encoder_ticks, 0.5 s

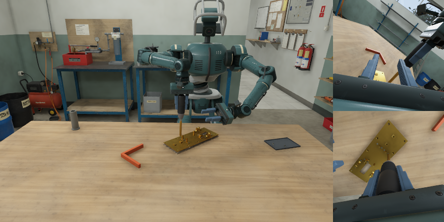R joints 101 37 -100 82 -81 87 -138, 537 -202 959, 1 0 -100, 5 -100 0, 37. L joints 82 16 -117 64 -127 -39 60, 599 -86 937, 28 -96 0, -89 -26 38, 44. Torso joints 356. Base. Camera 1585 -282 1347, -93 1 -37, 0 100 0
3195,2464,907,2981,1124,3040,474,37,2986,2226,712,2771,599,1608,2727,44,356,0,0,2048

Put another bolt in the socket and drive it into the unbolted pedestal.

3271,2424,953,2945,1175,3137,487,27,2896,2342,929,2834,793,1668,2706,35,359,0,0,2048
